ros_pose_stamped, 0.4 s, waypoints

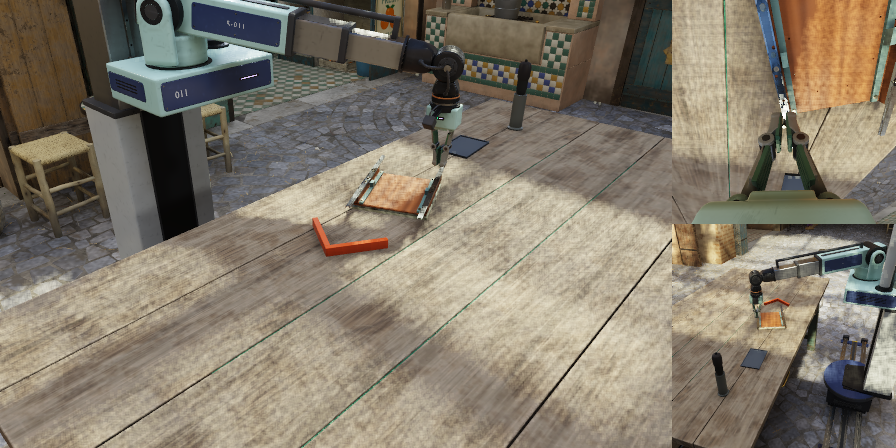R 627 322 84, 0 0 -100, -97 -26 -1, 5. Base. Camera 1292 -750 610, -60 63 -50, 73 68 0
pose: {position: {x: 0.6270, y: 0.3223, z: 0.0843}, orientation: {x: -0.793, y: 0.610, z: -0.001, w: 0.002}}
gripper: {position: 0.0048}
base: {forward: 0.0000, left: 0.0000, turn_left: 0.000}

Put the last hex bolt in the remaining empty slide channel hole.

pose: {position: {x: 0.6336, y: 0.3065, z: 0.0803}, orientation: {x: -0.837, y: 0.547, z: -0.002, w: 0.000}}
gripper: {position: 0.0020}
base: {forward: 0.0000, left: -0.0001, turn_left: 0.000}
